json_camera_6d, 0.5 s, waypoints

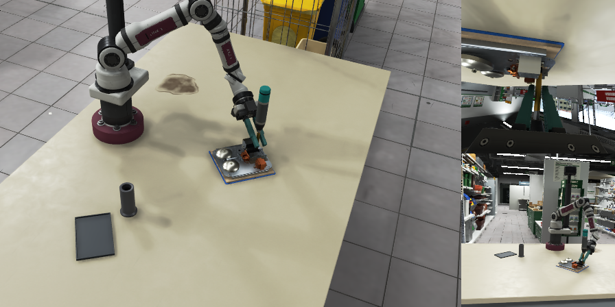R 94 -33 1610, 33 91 -27, 91 -22 36, 16. Camera 1820, 7 -76 -64
{"arm": {"position": [0.094, -0.033, 1.610], "rotation": [-0.264, 0.361, 0.894, 0.908, -0.220, 0.357], "gripper": 0.016}}

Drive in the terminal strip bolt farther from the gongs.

{"arm": {"position": [0.083, -0.033, 1.608], "rotation": [0.033, 0.350, 0.936, 0.980, 0.170, -0.098], "gripper": 0.016}}
